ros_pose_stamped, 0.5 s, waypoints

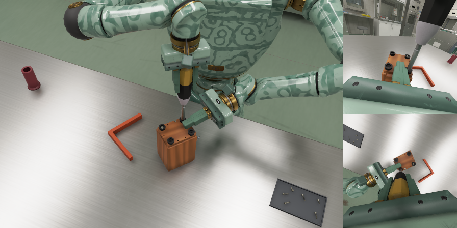R 456 -82 296, 13 4 -99, 38 -92 1, 33. L 473 -69 157, 57 -80 -21, -82 -58 -2, 0. Base. Camera 1066 -32 933, -62 -9 -78, -14 99 0
right_pose: {position: {x: 0.4560, y: -0.0821, z: 0.2956}, orientation: {x: -0.979, y: -0.194, z: -0.068, w: 0.009}}
right_gripper: {position: 0.0334}
left_pose: {position: {x: 0.4725, y: -0.0694, z: 0.1569}, orientation: {x: 0.687, y: -0.362, z: 0.562, w: 0.285}}
left_gripper: {position: 0.0000}
base: {forward: 0.0000, left: 0.0000, turn_left: 0.000}

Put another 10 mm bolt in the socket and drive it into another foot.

right_pose: {position: {x: 0.4562, y: -0.0842, z: 0.2941}, orientation: {x: -0.978, y: -0.198, z: -0.064, w: 0.014}}
right_gripper: {position: 0.0000}
left_pose: {position: {x: 0.4720, y: -0.0686, z: 0.1411}, orientation: {x: 0.700, y: -0.365, z: 0.547, w: 0.279}}
base: {forward: 0.0000, left: -0.0003, turn_left: 0.001}
